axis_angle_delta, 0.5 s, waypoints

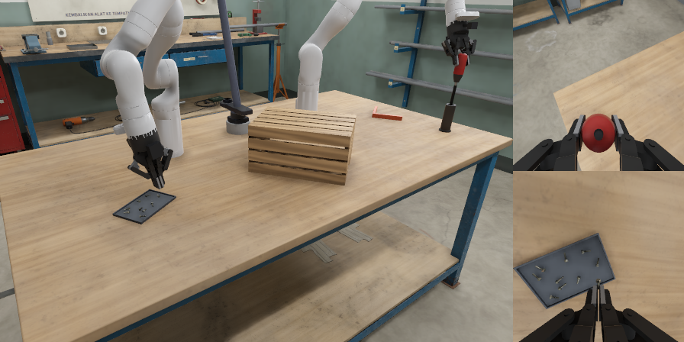R 366 -493 71, 5 16 -99, -14 98 15, 1. L 495 723 291, 46 -25 -85, -47 -88 0, 37. Camera 1245 -787 534, -73 52 -44, 58 82 0

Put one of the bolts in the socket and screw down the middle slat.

right position: 1.2 2.4 1.1; rotation: 0.22 -0.31 0.93 30.7; gripper: 0.0
left position: 0.0 -7.6 6.7; rotation: -0.01 0.00 -1.00 4.1; gripper: 2.7
